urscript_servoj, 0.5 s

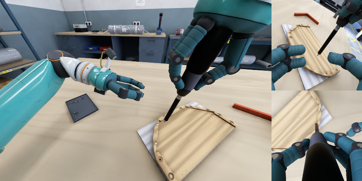R joints 89 51 -72 118 92 -78 -10, 367 -54 208, 0 16 -99, -9 98 16, 18, tips 0 -17 144, 12 19 146, -12 17 146. L joints 20 16 -4 102 87 -83 50, 395 38 143, 2 -96 -29, -91 -14 39, 33, tips 0 26 129, 12 -25 131, -12 -25 131. Torso joints 486. Base. Head 12 36. Camera 194 18 298, 79 16 -59, 20 -98 0
servoj([1.5486, 0.8947, -1.2625, 2.0587, 1.6130, -1.3661, -0.1731]) # right
rq_move(218) # right
set_thumb([0.000, -0.017, 0.144]) # right
set_index([0.012, 0.019, 0.146]) # right
set_middle([-0.012, 0.017, 0.146]) # right
servoj([0.3455, 0.2727, -0.0644, 1.7874, 1.5155, -1.4563, 0.8722]) # left
rq_move(187) # left
set_thumb([0.000, 0.026, 0.129]) # left
set_index([0.012, -0.025, 0.131]) # left
set_middle([-0.012, -0.025, 0.131]) # left
set_torso([0.486])
set_base([0.000, 0.000, 0.0000])
set_head([0.2052, 0.6290])

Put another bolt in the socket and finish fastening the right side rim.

servoj([1.6299, 0.6943, -1.3633, 2.1968, 1.5462, -1.4589, 0.2677]) # right
rq_move(248) # right
set_thumb([0.000, 0.010, 0.130]) # right
set_index([0.012, -0.008, 0.133]) # right
set_middle([-0.012, -0.005, 0.136]) # right
servoj([0.1523, 0.3233, 0.0055, 2.1723, 1.6066, -1.5057, 0.7035]) # left
rq_move(143) # left
set_thumb([0.000, 0.037, 0.134]) # left
set_index([0.012, -0.038, 0.138]) # left
set_middle([-0.012, -0.038, 0.138]) # left
set_head([0.2039, 0.6290])
